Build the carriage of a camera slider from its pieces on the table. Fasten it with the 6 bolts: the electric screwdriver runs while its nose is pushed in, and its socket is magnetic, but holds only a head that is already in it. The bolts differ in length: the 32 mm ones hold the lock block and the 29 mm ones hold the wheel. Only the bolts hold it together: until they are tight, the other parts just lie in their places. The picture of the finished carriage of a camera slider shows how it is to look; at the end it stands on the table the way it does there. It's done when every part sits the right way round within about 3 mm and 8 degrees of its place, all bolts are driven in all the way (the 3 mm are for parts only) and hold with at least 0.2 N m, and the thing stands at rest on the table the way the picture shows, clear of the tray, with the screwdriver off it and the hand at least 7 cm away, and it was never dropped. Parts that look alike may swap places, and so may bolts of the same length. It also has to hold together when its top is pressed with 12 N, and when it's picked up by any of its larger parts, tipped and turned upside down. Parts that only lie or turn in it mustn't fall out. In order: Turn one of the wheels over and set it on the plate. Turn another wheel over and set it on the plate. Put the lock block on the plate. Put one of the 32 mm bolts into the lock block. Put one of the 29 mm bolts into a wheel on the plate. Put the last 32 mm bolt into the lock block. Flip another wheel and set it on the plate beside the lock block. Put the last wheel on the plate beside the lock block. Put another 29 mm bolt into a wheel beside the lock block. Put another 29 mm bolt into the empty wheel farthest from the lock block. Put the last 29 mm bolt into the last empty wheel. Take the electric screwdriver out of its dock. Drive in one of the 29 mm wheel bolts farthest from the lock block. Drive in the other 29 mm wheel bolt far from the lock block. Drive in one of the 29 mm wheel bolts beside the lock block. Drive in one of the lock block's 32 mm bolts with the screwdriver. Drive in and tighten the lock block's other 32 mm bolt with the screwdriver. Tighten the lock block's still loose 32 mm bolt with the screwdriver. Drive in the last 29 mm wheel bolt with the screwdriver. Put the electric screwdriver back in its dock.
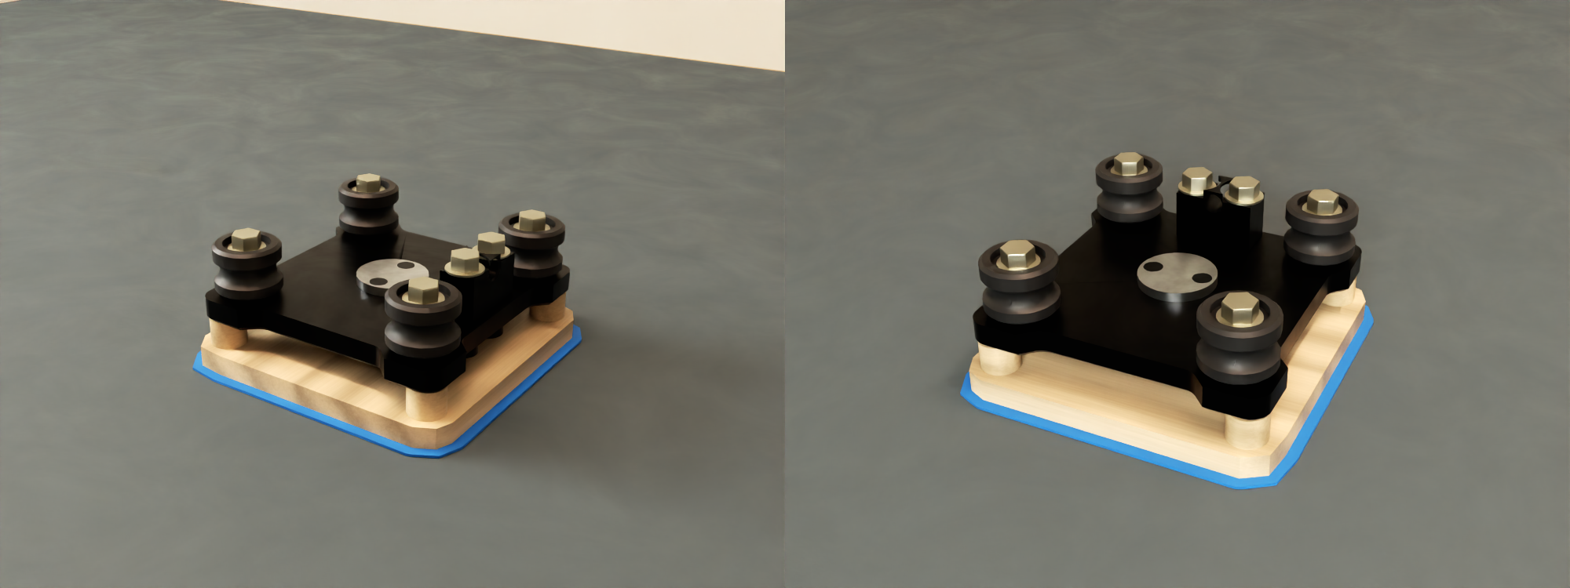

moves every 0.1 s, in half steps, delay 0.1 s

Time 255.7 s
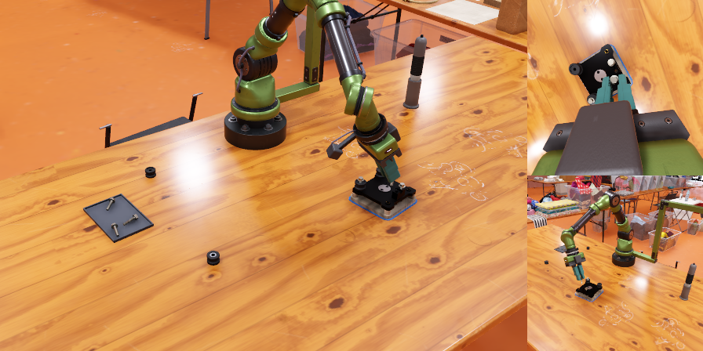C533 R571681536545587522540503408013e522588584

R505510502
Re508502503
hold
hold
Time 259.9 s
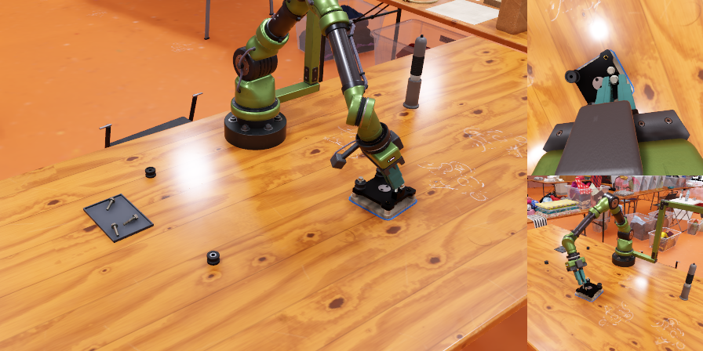C533 R572684536545587522540503408013e524589583

hold
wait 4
R501504502
R499508503
R499508503
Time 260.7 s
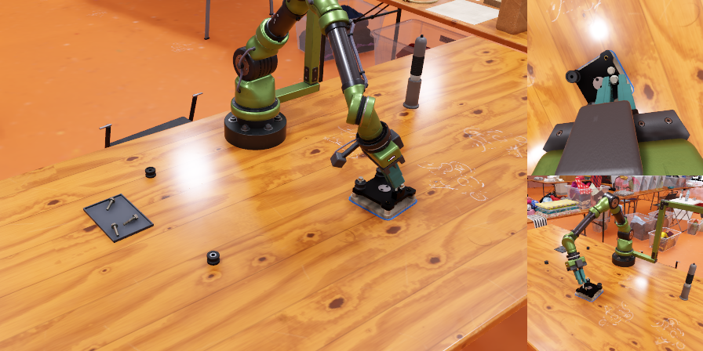C533 R572684536545587522540503409013e524589582

R500506500
R500508500
R500500500
hold
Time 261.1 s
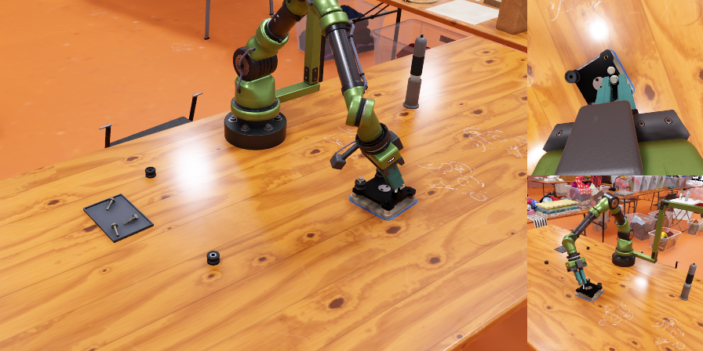C533 R572685536545586522540503409013e524589582

hold
hold
hold
hold
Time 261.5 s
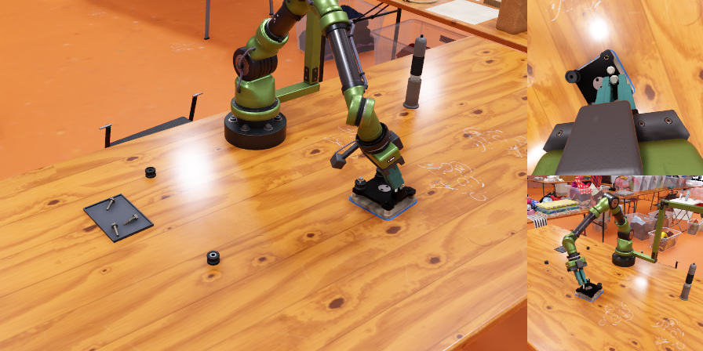C533 R572685536545587522540503409013e524589582

R500498500
R500494500
R500494500
R500496500
hold
